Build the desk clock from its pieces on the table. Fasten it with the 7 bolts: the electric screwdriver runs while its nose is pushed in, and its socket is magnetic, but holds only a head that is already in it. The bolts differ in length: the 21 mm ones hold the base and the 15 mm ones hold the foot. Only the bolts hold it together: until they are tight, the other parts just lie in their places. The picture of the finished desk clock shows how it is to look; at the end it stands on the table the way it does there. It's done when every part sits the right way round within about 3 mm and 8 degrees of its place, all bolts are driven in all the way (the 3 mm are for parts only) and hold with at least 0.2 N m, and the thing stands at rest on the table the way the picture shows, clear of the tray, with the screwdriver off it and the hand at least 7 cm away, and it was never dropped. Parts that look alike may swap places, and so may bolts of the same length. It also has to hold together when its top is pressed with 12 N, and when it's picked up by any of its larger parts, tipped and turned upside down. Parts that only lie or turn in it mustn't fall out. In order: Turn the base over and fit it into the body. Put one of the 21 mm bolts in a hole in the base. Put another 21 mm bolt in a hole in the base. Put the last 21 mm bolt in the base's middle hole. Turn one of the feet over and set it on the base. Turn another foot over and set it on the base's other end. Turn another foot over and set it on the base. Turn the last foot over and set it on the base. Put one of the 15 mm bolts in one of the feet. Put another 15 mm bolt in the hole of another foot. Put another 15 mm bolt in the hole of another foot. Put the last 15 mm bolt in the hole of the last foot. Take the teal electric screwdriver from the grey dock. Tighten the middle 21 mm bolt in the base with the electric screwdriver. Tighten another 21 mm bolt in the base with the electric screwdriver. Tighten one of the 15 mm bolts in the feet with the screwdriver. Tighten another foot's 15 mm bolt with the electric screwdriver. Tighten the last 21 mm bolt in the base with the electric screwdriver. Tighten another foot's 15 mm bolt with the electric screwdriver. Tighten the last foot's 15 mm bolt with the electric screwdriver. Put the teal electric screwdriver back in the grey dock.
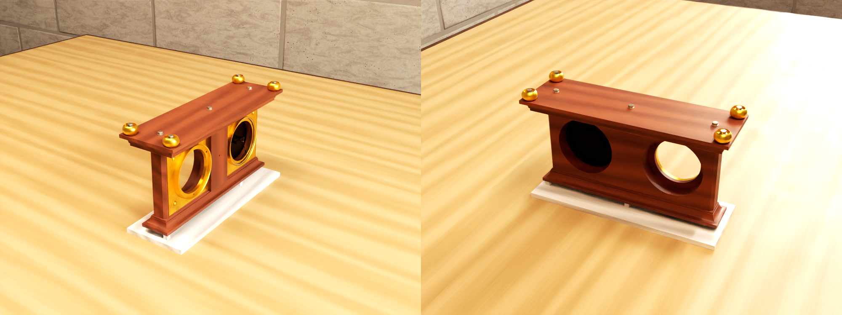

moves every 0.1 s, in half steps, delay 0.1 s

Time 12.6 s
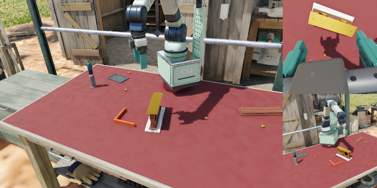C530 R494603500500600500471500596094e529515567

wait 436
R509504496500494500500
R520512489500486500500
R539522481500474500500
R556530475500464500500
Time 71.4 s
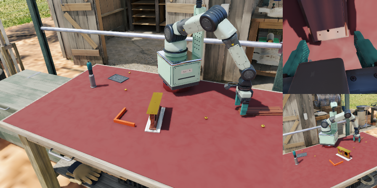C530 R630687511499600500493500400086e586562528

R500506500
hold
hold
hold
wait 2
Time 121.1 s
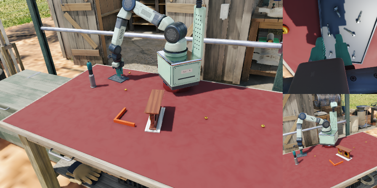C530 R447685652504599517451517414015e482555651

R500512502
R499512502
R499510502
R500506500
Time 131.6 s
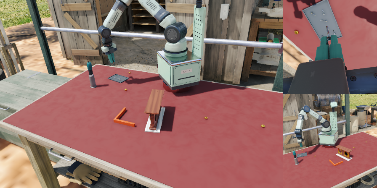C530 R439646629508599513420515442006e491532637

R485456411499540502500
R491476399500546502500
R493492393499548502500
R499500389499548502500e480504451
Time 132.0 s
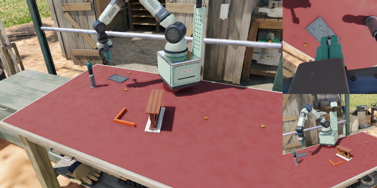C530 R436636611511599510406513468006e491529627

R505502390499550502500
R511500391500550502500
R517498389500550502500
R522498390499550502500
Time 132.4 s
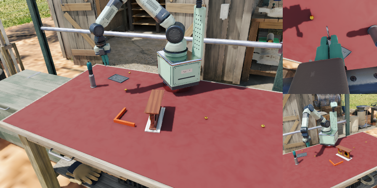C530 R437636587512599506401511503006e488529615

R527500389499552502500
R533500387500552502500
R539500392502550501500
R545500393502552501500
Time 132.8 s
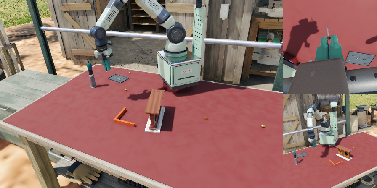C530 R442636564511599501408510539006e488528601

R550500396502552501500
R552500406506548499500
R557500411510546491500
R554500424516540482500
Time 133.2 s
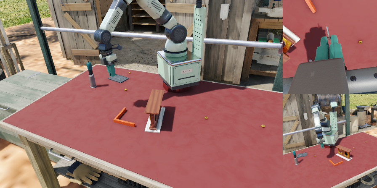C530 R452636542511599500429507570006e492527587

R555500426522538472500
R554502434524534464500
R557502437525534457500
R556500442523532456500
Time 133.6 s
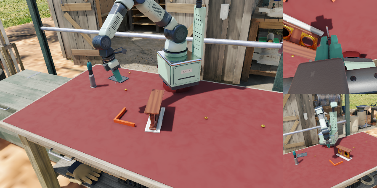C530 R464636526530595510452506588006e490535573

R559500443518532453500
R561500447513532452500
R562498449511532452500e465568483
R564498448509534451500
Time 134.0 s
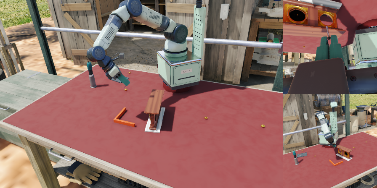C530 R477636514562577511477505597006e484550564

R564500450506536447500
R567498453502534448500
R566500456500534449500
R568508457496534449500
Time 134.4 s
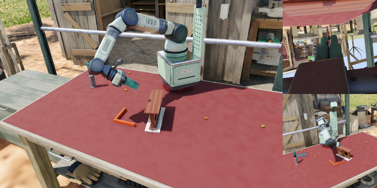C530 R490635504587549497502503600006e477562563

R567520462493532452500
R558530468492530459500
R549536474492526467500
R533532484493518479500
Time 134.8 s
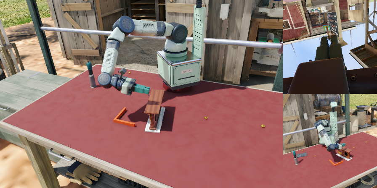C530 R504639495595517474526501597006e472574565

R521526493495510487500
R510516498
R504506499500502498500
hold
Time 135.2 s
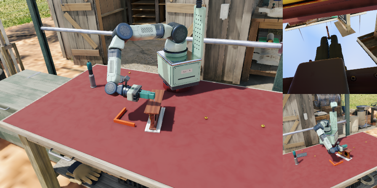C530 R509644493594505466534501594006e469582566

hold
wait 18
R497502495
R492502485
R489506472
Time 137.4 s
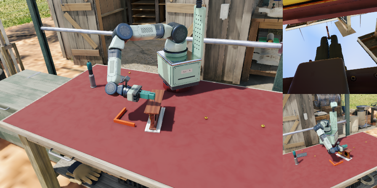C530 R509645493594505465535501594006e469582566

R484508457
R483512455
R486516466
R493516481
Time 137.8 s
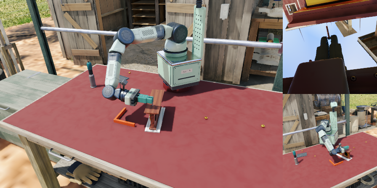C530 R506646485594505466534501594006e471588561

R498512492
R500508498
R500506500
R500506500
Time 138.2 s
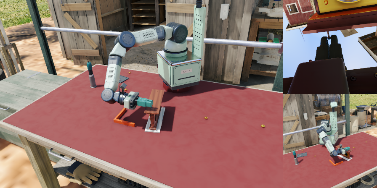C530 R505649483594504465535501594006e472591559

hold
hold
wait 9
R500502502499500502500
hold
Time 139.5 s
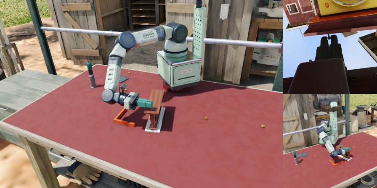C530 R505650483594505465535501594006e472592559

hold
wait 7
R500502500
R500504500
R500506502
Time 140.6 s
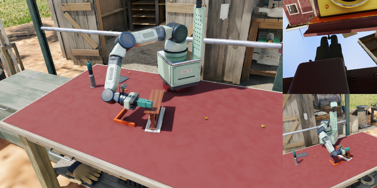C530 R505650483594505465535502594006e472592559

hold
R500502500
R500502500
hold
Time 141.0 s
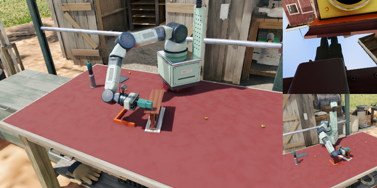C530 R505651483594505465535502594006e472592559

R500504500
R500508500
R500510500
R498510500
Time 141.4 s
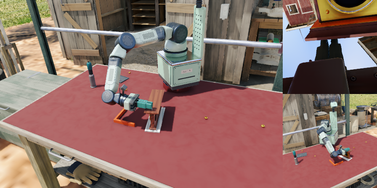C530 R505652483594505465535502594006e472593559

R500508500
R500508500
hold
hold
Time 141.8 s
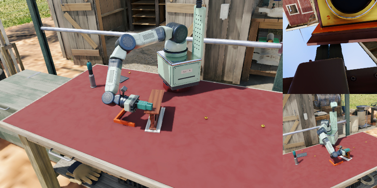C530 R505654483594505465535502594006e473595558

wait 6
R500500500500500500514
R500500500500500500506
hold
hold
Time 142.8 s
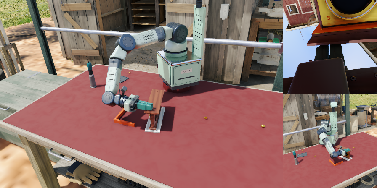C530 R505654483594505465535502594014e473595558

hold
hold
hold
hold
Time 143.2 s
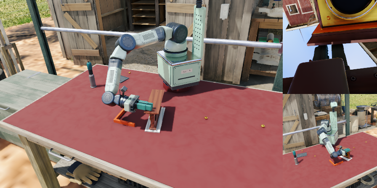C530 R505654483594505465535502594012e473595558

hold
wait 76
R500498500
R500496500
R500490500
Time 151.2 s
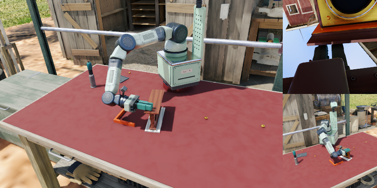C530 R505654483594505465535502594012e473595558

R498482500
R493476504500502502500
R478472511501502506500
R460472522502504510505
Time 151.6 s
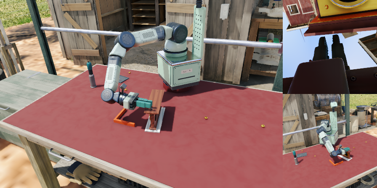C530 R504650483593506464535502593012e472592559

R436478533505504513500
R418486544508506517503
R412492553508508519500
R408498563509508521500
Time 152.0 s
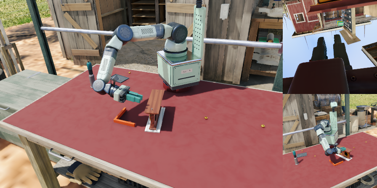C530 R490646491591518461539502592017e470583565

R409500567509508522500
R412500570511508522503
R415502575511508522500
R419502576511508520504
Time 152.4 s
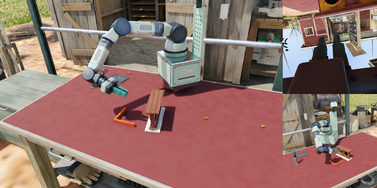C530 R471645506584534458544502590015e467576575

R422500580511508520500
R427500585511508520500
R433500590513508522500
R437500593513506522503
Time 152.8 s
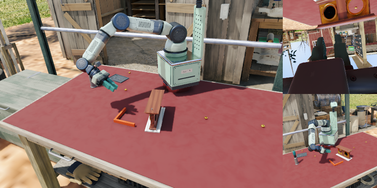C530 R455646523575550456550502587019e466569584

R439502592513506520500
R444502595513508520500
R451500596513508520500
R455500599513508520500
